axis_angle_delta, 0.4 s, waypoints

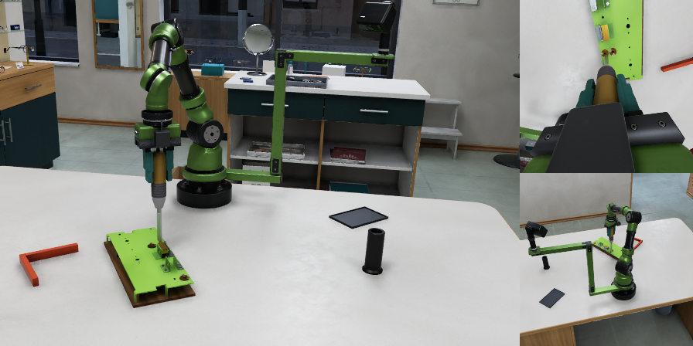R 400 -21 203, 2 1 -100, 53 -85 0, 34. Camera 1586 345 612, -95 -10 -31, -12 99 4

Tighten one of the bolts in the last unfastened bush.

position: -0.1 0.2 0.0; gripper: 0.0
